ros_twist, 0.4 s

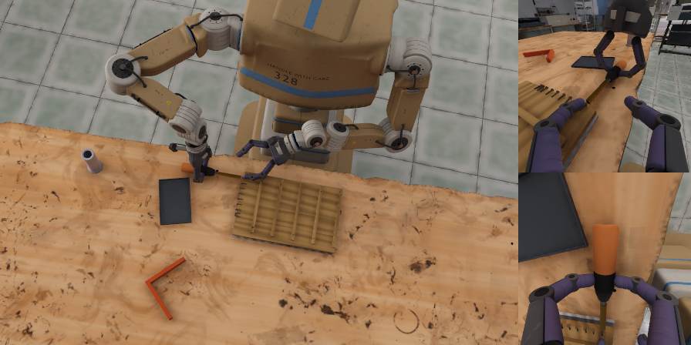R 342 -276 15, 14 11 -98, -99 6 -14, 23, tips 0 -20 130, 0 20 130. L 309 -153 42, 42 -83 -36, -89 -45 0, 59, tips 0 38 146, 0 -38 146. Base. Camera 995 -35 1742, -37 -4 -93, -16 99 2

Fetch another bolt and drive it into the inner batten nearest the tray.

right_twist: {linear: {x: -0.001, y: 0.003, z: -0.001}, angular: {x: 0.00, y: 0.00, z: 0.00}}
right_gripper: {position: 0.009}
right_thumb: {thumb_x: 0.000, thumb_y: 0.000, thumb_z: 0.000}
right_index: {index_x: 0.000, index_y: 0.000, index_z: 0.000}
left_twist: {linear: {x: 0.001, y: -0.001, z: -0.005}, angular: {x: 0.00, y: 0.00, z: 0.00}}
left_gripper: {position: 0.059}
left_thumb: {thumb_x: 0.000, thumb_y: 0.000, thumb_z: 0.000}
left_index: {index_x: 0.000, index_y: 0.000, index_z: 0.000}
cmd_vel: {linear: {x: 0.000, y: 0.000}, angular: {z: 0.000}}
